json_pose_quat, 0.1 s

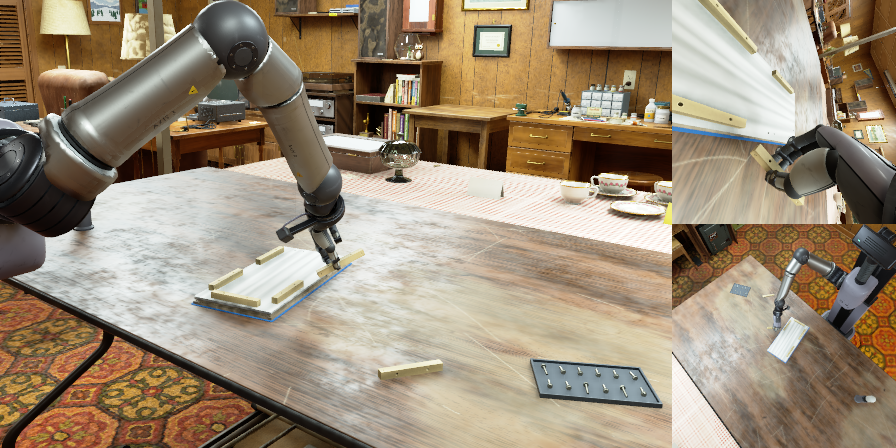R 548 -225 59, 32 -21 -92, 55 83 0, 6, tips 13 28 104, 20 47 106, 5 47 106, -8 36 47. Base. Camera -300 -896 438, 76 59 -27, 62 -78 1
{"arm": {"position": [0.548, -0.225, 0.059], "rotation": [0.187, 0.284, 0.939, -0.057], "gripper": 0.006, "thumb": [0.013, 0.028, 0.104], "index": [0.020, 0.047, 0.106], "middle": [0.005, 0.047, 0.106], "ring": [-0.008, 0.036, 0.047]}, "base": [0.000, 0.000, 0.000]}

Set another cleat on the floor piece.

{"arm": {"position": [0.584, -0.174, 0.064], "rotation": [0.191, 0.372, 0.905, -0.076], "gripper": 0.000, "thumb": [0.014, 0.038, 0.101], "index": [0.019, 0.041, 0.103], "middle": [0.005, 0.041, 0.103], "ring": [-0.008, 0.035, 0.048]}}
